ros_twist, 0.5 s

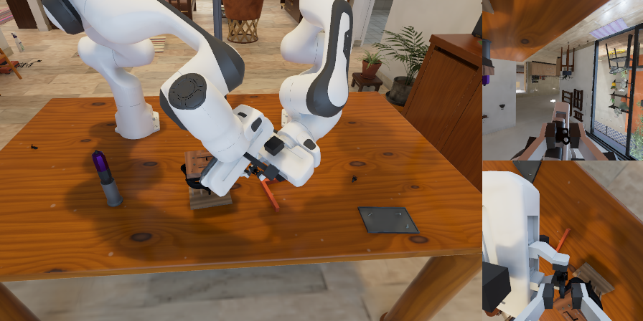R 601 67 228, -30 42 -85, 57 -64 -52, 20. L 595 88 207, 54 -77 -33, 81 59 -4, 15. Camera 1118 3 669, -78 6 -63, 7 100 1

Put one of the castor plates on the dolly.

right_twist: {linear: {x: 0.000, y: 0.000, z: 0.001}, angular: {x: 0.00, y: 0.00, z: 0.00}}
right_gripper: {position: 0.007}
left_twist: {linear: {x: 0.000, y: 0.000, z: 0.000}, angular: {x: 0.00, y: 0.00, z: 0.00}}
left_gripper: {position: 0.011}
